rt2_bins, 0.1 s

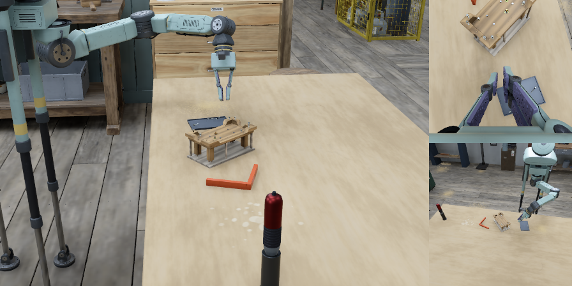R 825 -136 133, -1 -46 -89, -99 13 -6, 11. Base. Camera 704 -1945 760, 4 91 -41, 100 -5 0

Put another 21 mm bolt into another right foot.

0 126 138 122 139 124 103 232 128 128 128
